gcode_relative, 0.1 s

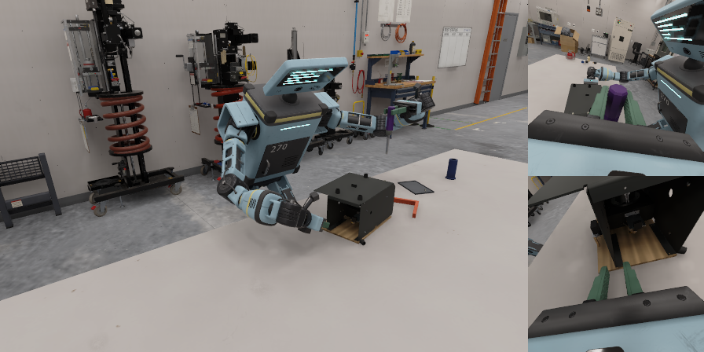R 584 -199 49, -16 85 -51, 98 19 0, 26. L 493 251 386, -9 -99 -8, -100 9 0, 27. Base. Camera 1352 -924 624, -79 50 -35, 54 84 -4

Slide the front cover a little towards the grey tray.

T1 G91 G1 X-0.8 Y1.0 Z0.5
T2 G91 G1 X0.0 Y0.0 Z0.0 A0.0 B0.0 C0.0 S0.5
